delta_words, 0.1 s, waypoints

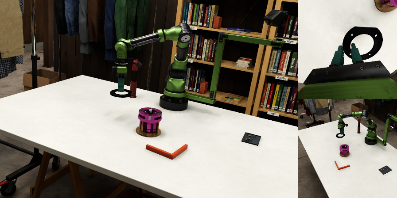R -99 483 1554, 4 100 0, 12 0 -99, 26. Camera 633, 3 32 95, 100 -9 0

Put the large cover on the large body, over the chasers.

R right 45 up 2 near 62 ccw 14 tipright 1 close 26
